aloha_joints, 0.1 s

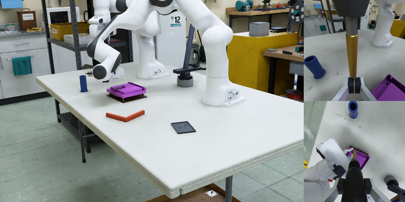R joints -7 -16 36 138 11 56 -99, 458 -128 300, 0 0 -100, -86 -51 -1, 34. L joints 59 43 -30 109 99 92 34, 464 -117 129, -48 -84 -24, -87 50 0, 2. Camera 1185 1633 555, -48 -82 -31, -86 51 -4
[1.029, 0.759, -0.522, 1.895, 1.721, 1.603, 0.592, 0.02, -0.126, -0.275, 0.632, 2.401, 0.196, 0.970, -1.729, 0.43]

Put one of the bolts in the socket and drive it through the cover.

[1.029, 0.757, -0.523, 1.895, 1.721, 1.605, 0.593, 0.00, -0.105, -0.276, 0.611, 2.409, 0.192, 0.967, -1.843, 0.30]
